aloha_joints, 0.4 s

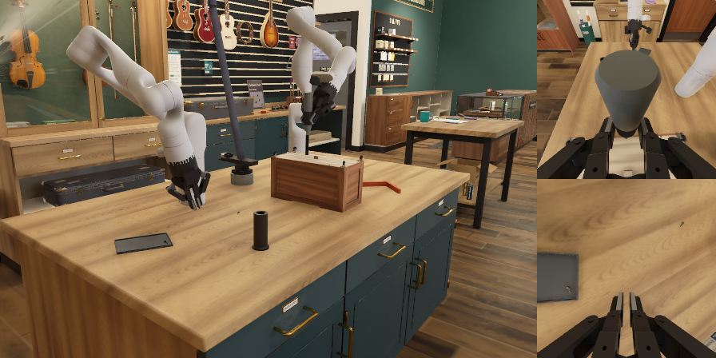R joints -88 56 -70 104 37 69 163, 338 -556 114, -3 33 -94, 39 87 29, 8. L joints 58 17 41 111 -72 62 -69, 388 -63 317, 0 -77 -64, -100 0 0, 30. Camera 1226 -1304 464, -62 75 -24, 77 64 1
[1.009, 0.289, 0.717, 1.942, -1.252, 1.081, -1.205, 0.35, -1.543, 0.974, -1.225, 1.814, 0.653, 1.199, 2.848, 0.09]

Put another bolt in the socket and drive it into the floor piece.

[1.009, 0.287, 0.718, 1.942, -1.250, 1.081, -1.206, 0.00, -1.581, 0.951, -1.223, 1.906, 0.903, 1.114, 2.935, 0.15]
